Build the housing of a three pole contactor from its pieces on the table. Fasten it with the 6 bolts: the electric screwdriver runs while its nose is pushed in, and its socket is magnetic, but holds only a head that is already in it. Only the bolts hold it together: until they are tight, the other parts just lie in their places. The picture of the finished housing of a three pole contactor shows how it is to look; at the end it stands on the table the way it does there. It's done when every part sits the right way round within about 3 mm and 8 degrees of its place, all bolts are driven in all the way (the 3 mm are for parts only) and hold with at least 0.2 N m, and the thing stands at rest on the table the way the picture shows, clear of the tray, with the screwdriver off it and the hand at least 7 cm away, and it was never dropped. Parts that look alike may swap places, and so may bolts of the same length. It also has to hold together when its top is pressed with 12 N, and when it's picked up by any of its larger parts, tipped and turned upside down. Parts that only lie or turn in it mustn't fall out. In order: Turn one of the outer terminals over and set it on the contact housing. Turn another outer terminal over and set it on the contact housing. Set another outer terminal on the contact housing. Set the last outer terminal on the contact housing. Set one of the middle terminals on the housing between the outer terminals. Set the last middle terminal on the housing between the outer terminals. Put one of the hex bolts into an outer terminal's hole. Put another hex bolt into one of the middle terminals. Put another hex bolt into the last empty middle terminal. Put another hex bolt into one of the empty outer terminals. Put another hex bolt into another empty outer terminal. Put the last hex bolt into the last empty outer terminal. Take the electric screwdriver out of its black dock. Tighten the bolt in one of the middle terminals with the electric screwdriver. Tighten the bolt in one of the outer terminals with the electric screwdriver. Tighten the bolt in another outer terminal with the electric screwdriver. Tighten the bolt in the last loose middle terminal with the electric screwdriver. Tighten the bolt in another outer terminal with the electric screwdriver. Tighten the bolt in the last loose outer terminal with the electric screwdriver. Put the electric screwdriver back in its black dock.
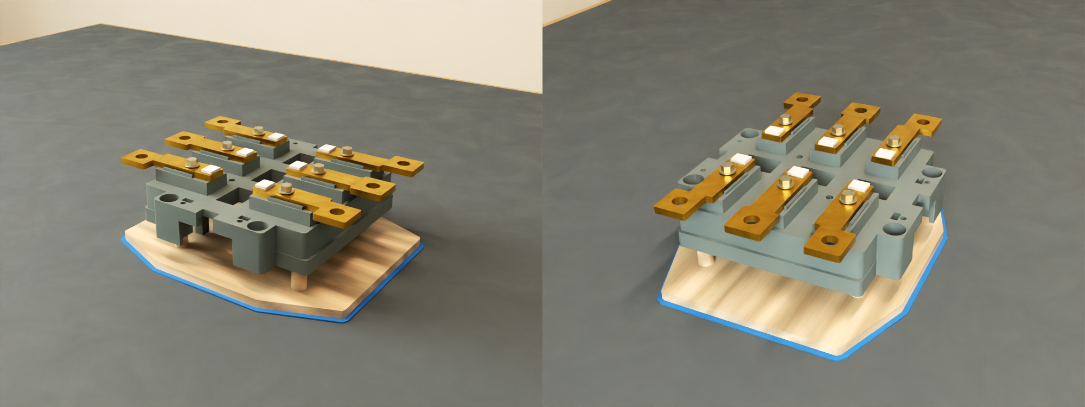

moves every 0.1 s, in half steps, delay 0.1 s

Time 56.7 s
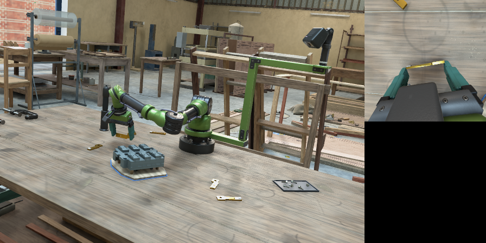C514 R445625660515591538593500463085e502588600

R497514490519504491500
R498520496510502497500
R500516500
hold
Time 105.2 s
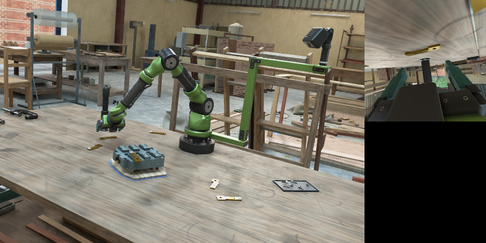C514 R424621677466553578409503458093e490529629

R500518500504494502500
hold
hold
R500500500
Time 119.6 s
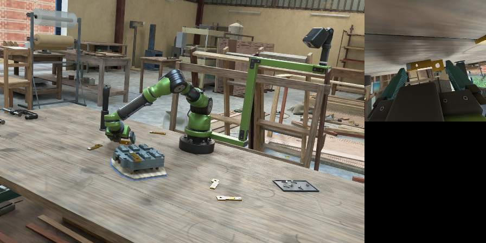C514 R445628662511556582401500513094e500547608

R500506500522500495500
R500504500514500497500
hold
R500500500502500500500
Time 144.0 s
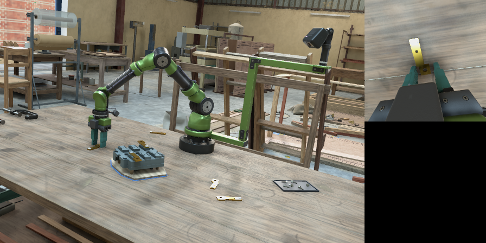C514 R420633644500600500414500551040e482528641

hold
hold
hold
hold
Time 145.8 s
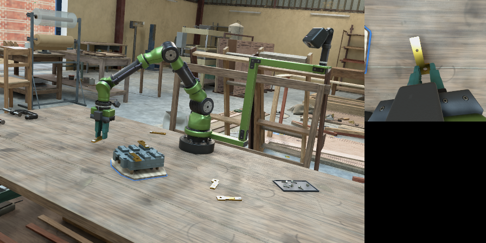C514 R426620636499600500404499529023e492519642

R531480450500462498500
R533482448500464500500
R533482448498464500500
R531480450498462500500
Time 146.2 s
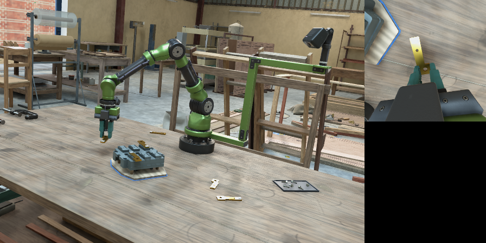C514 R433616624500600500400500501023e497516641

R531478452500462500500
R533478452500464500500
R533478450498464498500
R531478450500462498500
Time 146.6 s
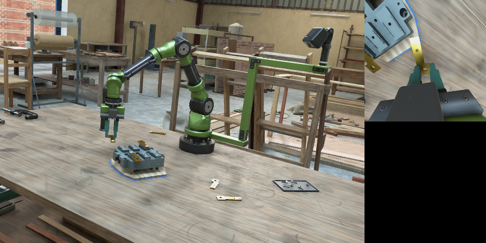C514 R439612615500600500403500476023e501514641

R531484454500464500500
R528494458498468500500
R522508469498476500500e507504486
R511522485500488500500
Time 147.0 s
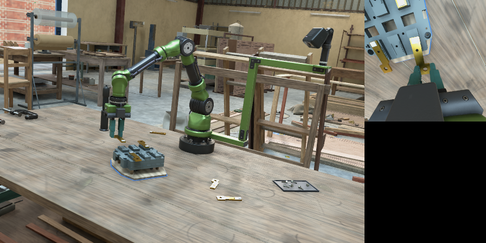C514 R446608605500600500413500451023e504513641

R504522496
hold
hold
hold
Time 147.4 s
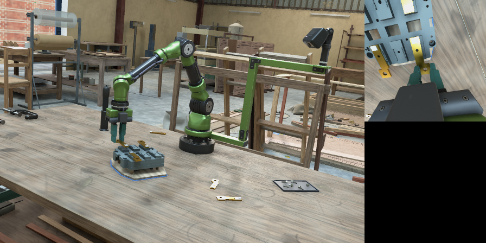C514 R448612603500600500415500447023e504514638

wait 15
R500506500
R500514500500498500500
R500516500
R498512500
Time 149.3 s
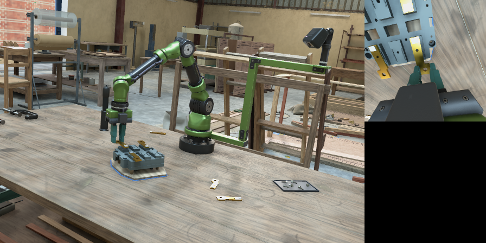C514 R447614603500600500416500446023e503515638

hold
R500502502
hold
hold
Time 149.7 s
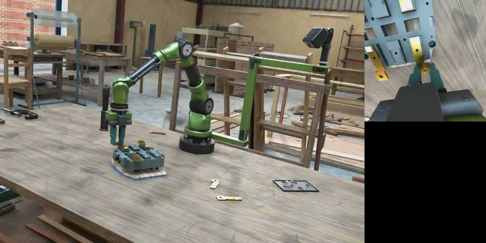C514 R447615603500600500416500446023e502515638

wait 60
R502500500500500498514
R502500500500500498511
hold
hold
R500500500
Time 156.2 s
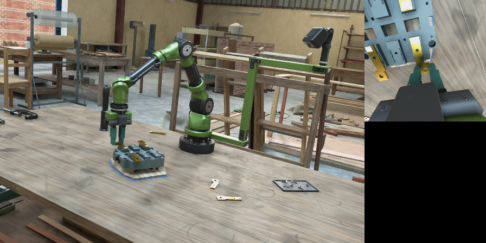C514 R447615603501600500416501446029e502515638

hold
hold
R500492500
R500478500
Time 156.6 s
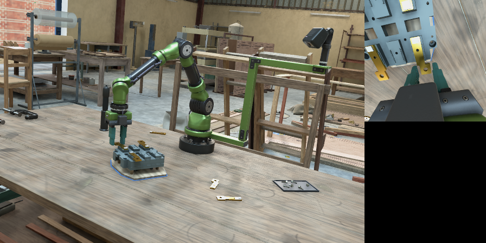C514 R447615603501600500416501446034e502515638

R514466493500504500500
R537460486500510500500
R563472480500516500500
R584490475500522500504
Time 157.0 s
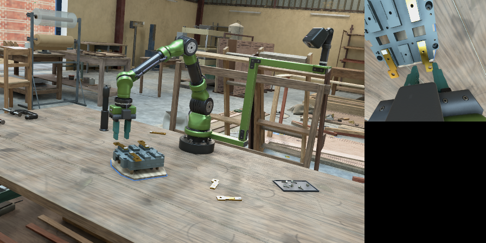C514 R455607600501600499412500452034e509511641

R594500471500526500500
R596500467500526500500
R598500468500526500500
R598502470500526500500
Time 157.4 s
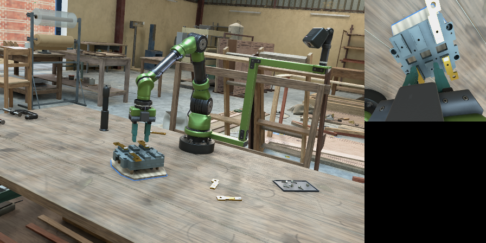C514 R474607594500600499405500468038e517508643

R598506470500526500500
R598510470500526500500
R598512472500526498500
R594514469500526498500
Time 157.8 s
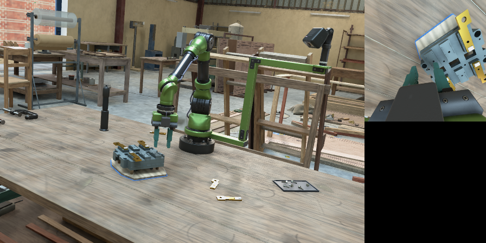C514 R495609587499600499401499487038e524506644

R594514467500526500500
R596514465500526500500
R596514467500526498500
R596514467500526498504
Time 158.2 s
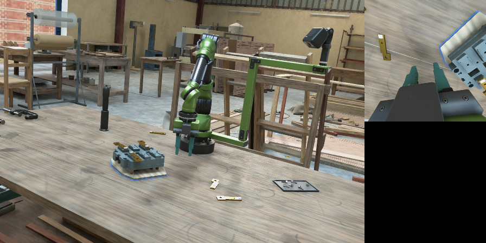C514 R517612580500600499400500507038e530507641

R594514465500526500500e542514474
R594516465500526500500
R586524471500524500497
R571534476500520500500
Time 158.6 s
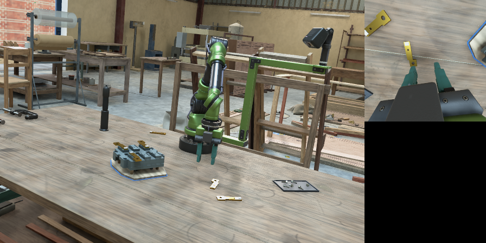C514 R537615573500600499403500526042e539510636

R547536485500512498500
R518530493
R504518498
R500506500498500500500
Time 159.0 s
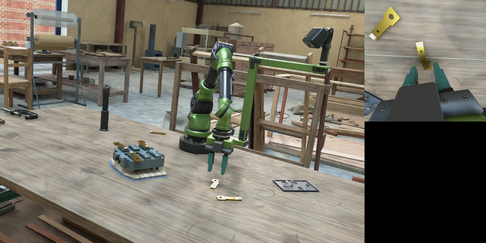C514 R546622570500600500406500533039e544515630

hold
hold
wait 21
R500502502
R500508506
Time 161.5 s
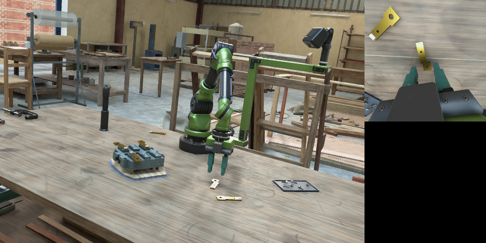C514 R546623570500600499406500533039e544515629

R501516510
R501528516502500500500
R501534518
R501530512
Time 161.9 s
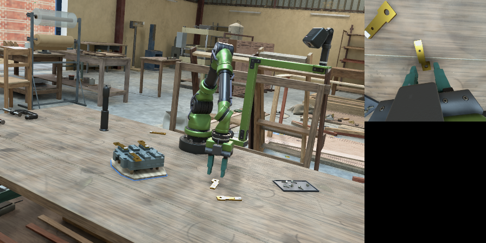C514 R546626572500600500406500533039e544515629

R502524506
R502518502
R500512502
hold
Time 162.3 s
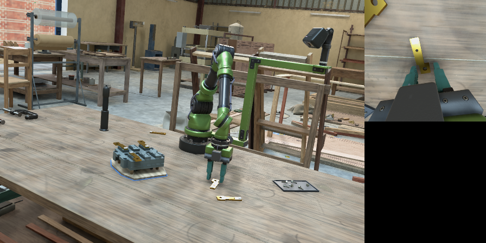C514 R546632574500600500406500533039e545517626

hold
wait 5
R500500500500502500461
hold
hold
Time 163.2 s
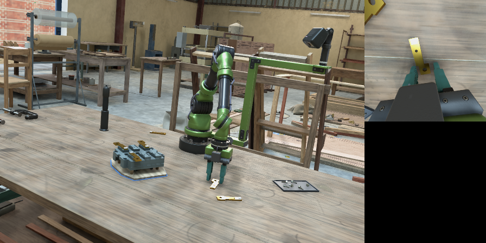C514 R546632574500600500406500534039e545517626

hold
hold
hold
hold
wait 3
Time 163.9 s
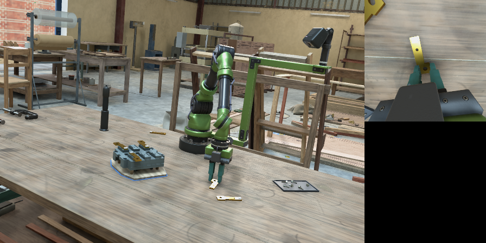C514 R546632574500600500406500534023e545517626

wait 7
R500490500
R500478500
R494462500500510500500
R486452501500522500500
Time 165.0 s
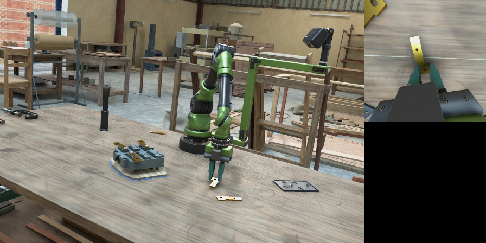C514 R546630574500600500406500534023e545516627

R478456501500530500500
R474470500500534500500
R472478500500536500500
R472482502500538500500
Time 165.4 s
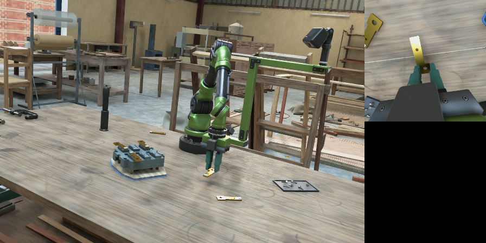C514 R542621574500600500415500553023e543512633

R474484502500538500500
R472484502500536502500
R472484502500536502500e488494507
R472484500500536500500
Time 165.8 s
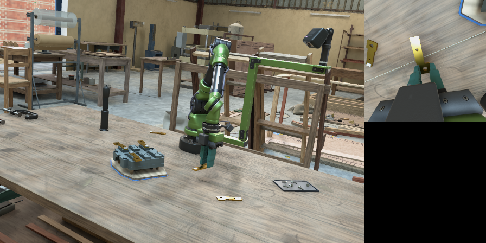C514 R535618575500600500434500575023e542511635

R474482499500536500500
R474482500500536500500
R474482500500536500500
R472484500500538500500
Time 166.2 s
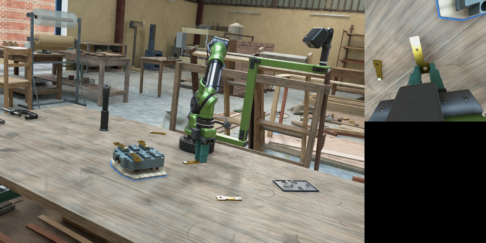C514 R529614575500600500457500590023e540510636

R472484500500538500500
R472482502500536500500
R472482502500536500500
R472486500500536502500
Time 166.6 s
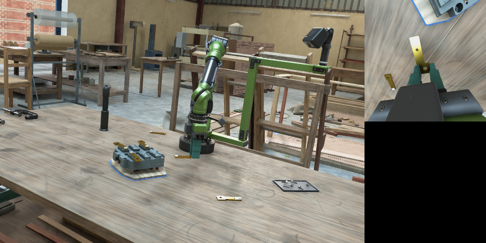C514 R523610575500600500485500599023e539509638

R472490502500536502500
R470490502500536500500
R470490502500536500500
R470492502500536500500
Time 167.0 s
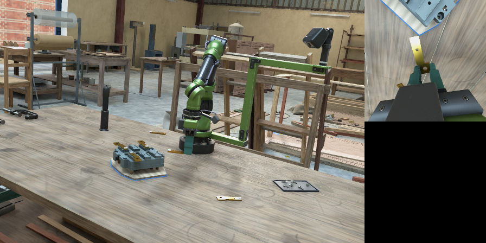C514 R516607576500600500516500599023e538509638

R468494502500536500500
R466496502500538500500
R468498502500538500500
R470498500500536500500
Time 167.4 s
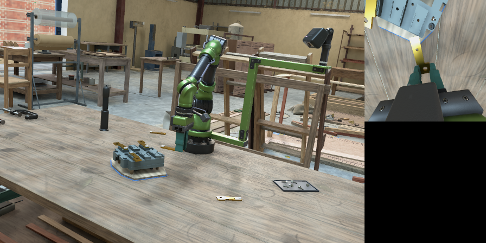C514 R510606576500600500540500592023e537509637

R468498500500536502500
R466500502500536502500
R468500504500536500500
R470502502500536500500
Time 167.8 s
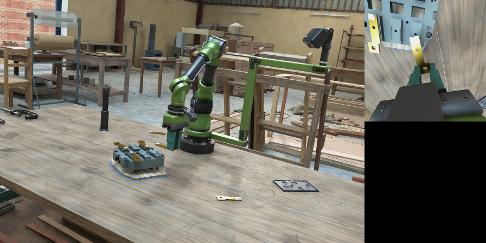C514 R503606577500600500564500577023e537510635

R470508502500534500500
R472514500500532500500
R480522501500522500500
R492526502500510502500
